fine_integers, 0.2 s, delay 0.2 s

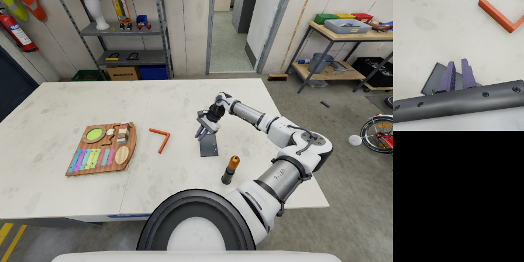R 679 -11 84, -32 50 -80, 76 64 9, 14. Base. Head 0 52. Camera 245 0 691, 62 0 -79, 0 -100 0
67896,-1088,8380,-10482,-23438,-4651,1351,0,0,0,-6,9070

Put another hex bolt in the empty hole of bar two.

70356,-10383,7228,-11416,-21379,-5138,1351,5,16,1,-21,9071
